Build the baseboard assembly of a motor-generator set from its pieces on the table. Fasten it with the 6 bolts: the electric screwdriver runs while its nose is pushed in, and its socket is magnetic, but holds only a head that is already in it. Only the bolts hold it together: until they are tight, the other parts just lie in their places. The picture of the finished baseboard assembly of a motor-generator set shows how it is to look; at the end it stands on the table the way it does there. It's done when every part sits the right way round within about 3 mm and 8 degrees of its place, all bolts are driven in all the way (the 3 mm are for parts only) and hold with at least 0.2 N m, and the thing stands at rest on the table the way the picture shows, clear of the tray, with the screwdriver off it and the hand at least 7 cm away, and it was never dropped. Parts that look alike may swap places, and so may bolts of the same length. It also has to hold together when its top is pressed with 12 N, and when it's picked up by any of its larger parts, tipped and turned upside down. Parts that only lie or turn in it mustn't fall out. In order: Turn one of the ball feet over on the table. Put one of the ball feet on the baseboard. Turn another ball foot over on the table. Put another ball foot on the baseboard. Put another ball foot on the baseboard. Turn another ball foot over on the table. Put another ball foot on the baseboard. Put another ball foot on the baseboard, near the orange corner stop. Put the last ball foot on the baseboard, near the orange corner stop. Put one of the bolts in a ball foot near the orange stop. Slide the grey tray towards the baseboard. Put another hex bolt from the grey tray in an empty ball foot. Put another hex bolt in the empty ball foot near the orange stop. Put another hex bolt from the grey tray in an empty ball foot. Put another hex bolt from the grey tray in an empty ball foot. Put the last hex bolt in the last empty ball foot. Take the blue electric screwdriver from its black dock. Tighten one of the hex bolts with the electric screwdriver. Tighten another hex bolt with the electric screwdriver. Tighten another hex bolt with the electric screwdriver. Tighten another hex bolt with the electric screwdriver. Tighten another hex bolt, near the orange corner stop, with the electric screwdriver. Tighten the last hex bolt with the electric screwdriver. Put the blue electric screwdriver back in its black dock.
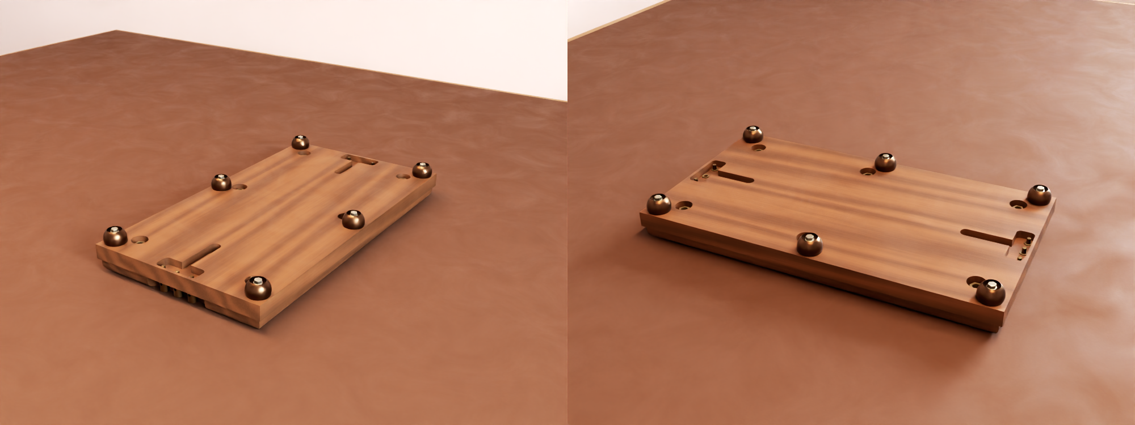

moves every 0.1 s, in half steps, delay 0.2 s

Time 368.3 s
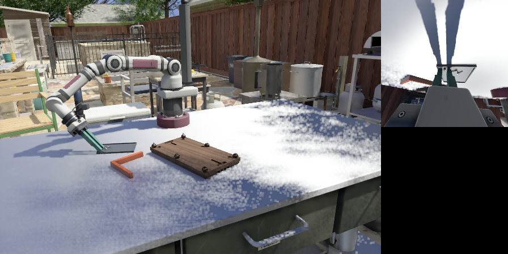C518 R409610515564576492512499599011

hold
R500502500500500500489
hold
hold
hold
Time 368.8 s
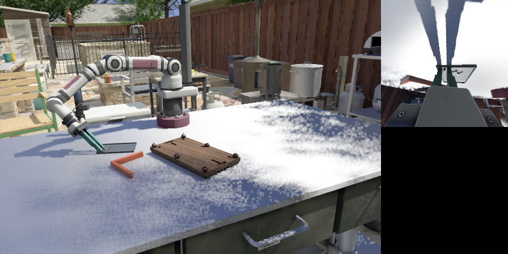C518 R410610515564576492512499599006

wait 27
R500498500
R500488500
R501468498
R504438498
R512422494499494504500
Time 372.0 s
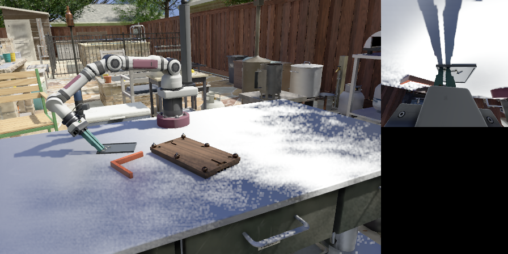C518 R410609515564576492512500599006

R536432481497482516500
R562452468495472529500
R578474458493466538500
R586486451490462541500
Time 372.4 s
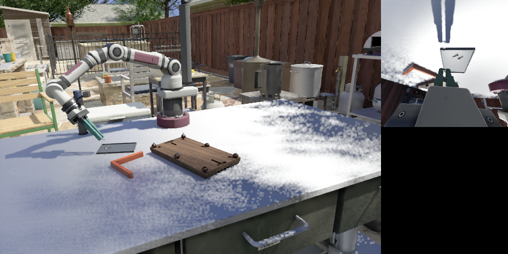C518 R413596513560580494507501600006

R587494447487460541500
R587496447484462539500
R585496445483462537500
R587496444483462537500
